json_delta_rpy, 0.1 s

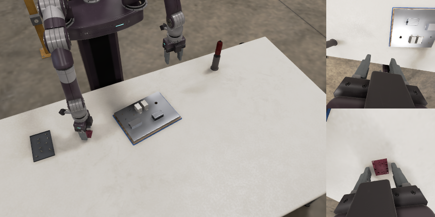R 467 -250 19, 0 -1 -100, 88 -48 0, 61. L 392 249 247, 0 0 -100, -1 -100 0, 56. Base. Camera 1300 -242 1193, -55 27 -79, 42 91 2

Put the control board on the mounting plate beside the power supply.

{"right": {"position": {"x": 0.1, "y": -0.5, "z": -1.9}}}
